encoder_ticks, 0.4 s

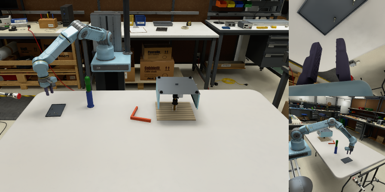R joints 13 65 -32 71 21 66 47, 621 -307 132, 2 4 -100, 88 -47 0, 25. Torso joints 590. Base. Camera 1883 248 811, -87 4 -49, 4 100 1
2201,2783,1681,2852,2290,2797,2581,25,590,0,0,2048

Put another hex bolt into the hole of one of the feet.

2182,2891,1632,2812,2386,2755,2807,25,590,0,0,2048
